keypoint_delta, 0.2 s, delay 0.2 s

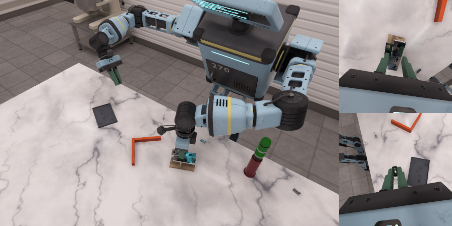R -247 649 851, 38 80 -47, -67 -11 -74, 12. L 58 717 493, -1 100 1, 20 0 98, 35. Base. Camera 798, 1 71 70, 100 -1 0

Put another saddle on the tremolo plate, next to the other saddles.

R552480457520458456537455473 L509475493491495520489502511
